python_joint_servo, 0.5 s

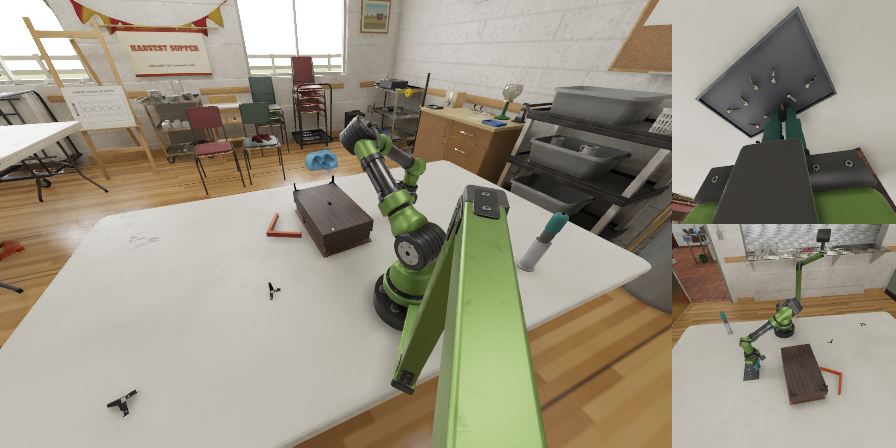R joints 30 54 -65 112 44 76 8, 105 -377 19, 13 4 -99, -40 92 -1, 10. Camera 16 421 561, 33 -73 -60, -91 -41 0
arm.servo_j([0.520, 0.949, -1.143, 1.947, 0.775, 1.325, 0.136])
arm.gripper.move(0.010)

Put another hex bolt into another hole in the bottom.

arm.servo_j([0.528, 0.936, -1.129, 1.947, 0.769, 1.309, 0.146])
arm.gripper.move(0.000)
